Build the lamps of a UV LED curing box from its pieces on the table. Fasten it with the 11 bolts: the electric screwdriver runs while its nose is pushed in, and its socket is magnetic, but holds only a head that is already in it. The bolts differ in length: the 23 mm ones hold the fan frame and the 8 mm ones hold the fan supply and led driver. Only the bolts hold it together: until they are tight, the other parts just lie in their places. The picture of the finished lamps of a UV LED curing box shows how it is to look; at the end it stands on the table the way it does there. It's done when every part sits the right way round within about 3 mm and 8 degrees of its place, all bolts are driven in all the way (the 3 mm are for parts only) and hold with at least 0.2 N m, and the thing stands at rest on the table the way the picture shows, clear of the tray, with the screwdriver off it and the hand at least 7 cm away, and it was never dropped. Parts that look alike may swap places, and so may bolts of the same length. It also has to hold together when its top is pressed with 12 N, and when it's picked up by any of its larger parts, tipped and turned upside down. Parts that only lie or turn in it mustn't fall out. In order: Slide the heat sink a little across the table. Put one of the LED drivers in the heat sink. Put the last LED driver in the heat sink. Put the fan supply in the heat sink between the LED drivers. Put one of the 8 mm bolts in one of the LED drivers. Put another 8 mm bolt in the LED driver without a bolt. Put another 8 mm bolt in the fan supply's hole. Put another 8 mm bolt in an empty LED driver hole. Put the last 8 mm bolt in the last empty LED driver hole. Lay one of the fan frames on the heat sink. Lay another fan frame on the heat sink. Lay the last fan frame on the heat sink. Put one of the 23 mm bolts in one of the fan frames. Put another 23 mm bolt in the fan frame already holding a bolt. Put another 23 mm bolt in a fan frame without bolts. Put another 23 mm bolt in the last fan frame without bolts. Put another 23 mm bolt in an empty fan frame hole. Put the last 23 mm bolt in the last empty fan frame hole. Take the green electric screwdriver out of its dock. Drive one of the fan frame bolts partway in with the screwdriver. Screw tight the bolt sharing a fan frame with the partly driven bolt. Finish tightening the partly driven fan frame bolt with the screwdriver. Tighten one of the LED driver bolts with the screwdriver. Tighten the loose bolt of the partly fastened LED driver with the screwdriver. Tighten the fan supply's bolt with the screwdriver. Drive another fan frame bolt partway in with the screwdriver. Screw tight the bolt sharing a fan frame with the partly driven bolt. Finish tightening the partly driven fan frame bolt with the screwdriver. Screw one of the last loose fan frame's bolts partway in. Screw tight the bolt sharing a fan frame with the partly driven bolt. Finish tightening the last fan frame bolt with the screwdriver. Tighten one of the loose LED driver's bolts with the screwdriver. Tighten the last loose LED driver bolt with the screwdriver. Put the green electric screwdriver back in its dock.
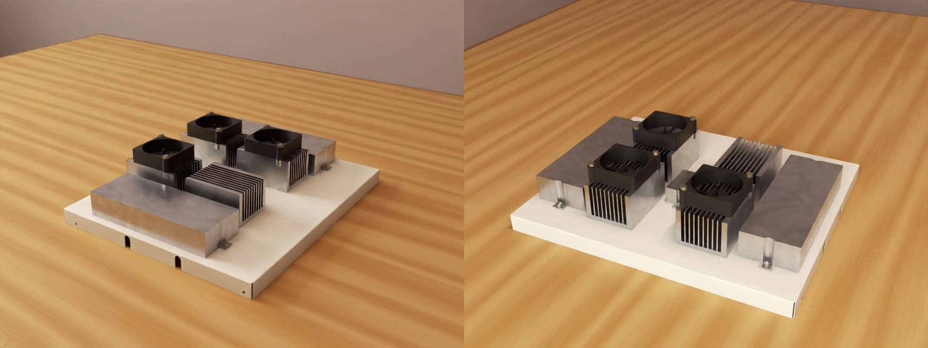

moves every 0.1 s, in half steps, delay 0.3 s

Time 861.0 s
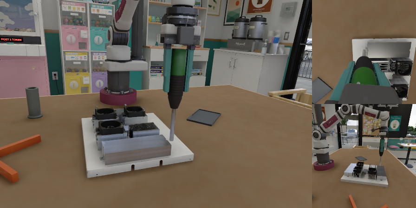C517 R512531377500600500403500476037

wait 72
R498500501
R496506501
R494510500
R493510498
R494508500
R494508502
R496506501
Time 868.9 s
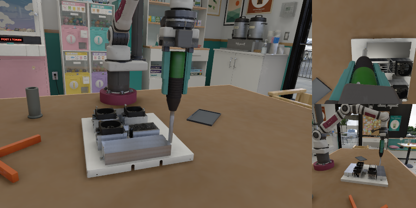C517 R512533377500600500403500476037

R498504501
R500502500
R502504499
hold
R499504498
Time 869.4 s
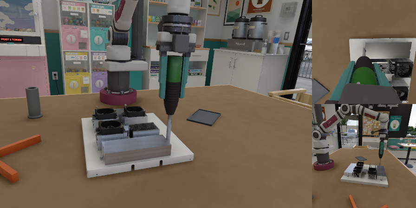C517 R510535377500600500403500476037

hold
R497504497
hold
R499504498
R500506500
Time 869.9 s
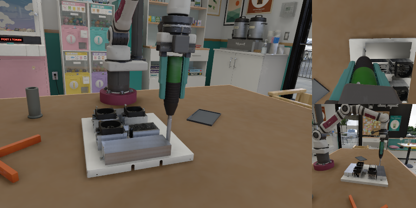C517 R510535377500600500403500476037

R500510500
R500510500
hold
hold
hold
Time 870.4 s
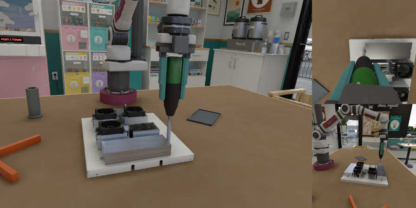C517 R510536376501600500403501476037

hold
hold
R499508502
hold
R501510502
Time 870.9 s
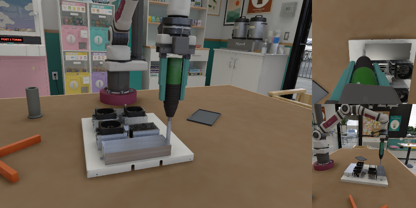C517 R510536376500600499403500476037

hold
hold
R499508502
hold
hold
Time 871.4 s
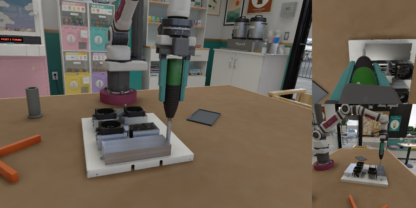C517 R510537376500600499403500476037

hold
hold
hold
R501510504
hold
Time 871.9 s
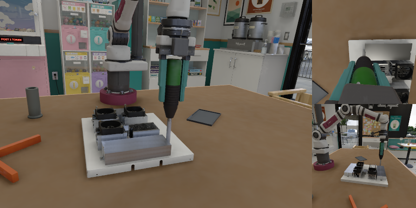C517 R510537376500600499403500476037

hold
R499508502
R499510502
hold
hold
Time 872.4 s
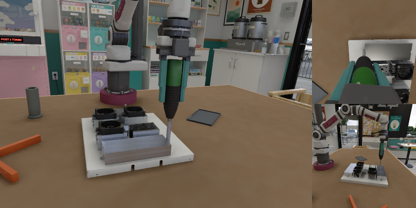C517 R510537376500600499403499476037

hold
hold
hold
R501510502
hold
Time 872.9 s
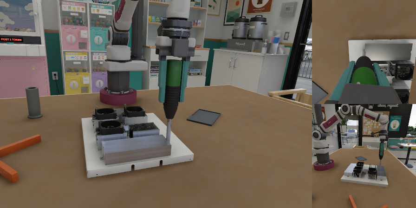C517 R510537376500600499403500476037

hold
R499510504
hold
hold
hold
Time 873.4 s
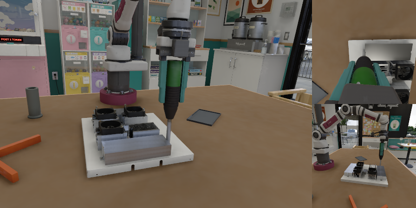C517 R510538376500600499403500476037

hold
hold
hold
hold
hold
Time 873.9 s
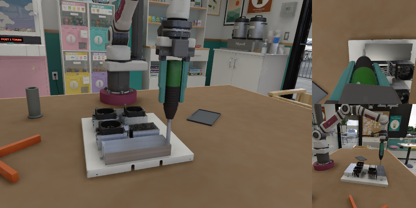C517 R510538376500600499403500476037

hold
hold
hold
hold
hold
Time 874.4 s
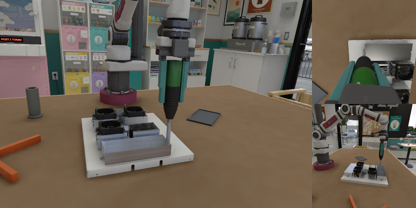C517 R510538376500600499403500476037

hold
hold
hold
hold
hold
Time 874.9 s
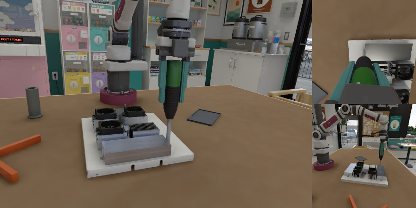C517 R510538376500600499403500476037

hold
hold
hold
hold
hold
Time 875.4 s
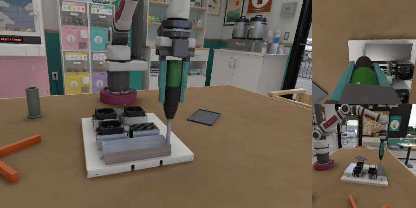C517 R510538376500600499403500476037

hold
hold
hold
hold
hold
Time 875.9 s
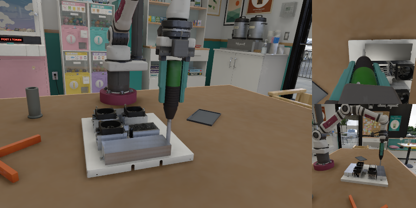C517 R510538376500600499403500476037

hold
hold
hold
hold
hold
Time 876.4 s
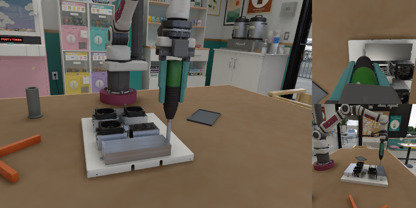C517 R510538376500600499403500476037

hold
hold
hold
hold
hold
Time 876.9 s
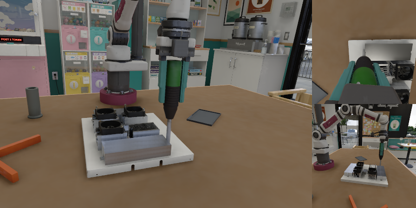C517 R510538376500600499403500476037

hold
hold
hold
hold
hold
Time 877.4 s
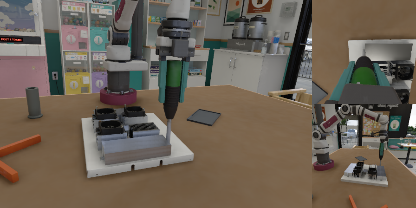C517 R510538376500600499403500476037

hold
hold
hold
hold
hold
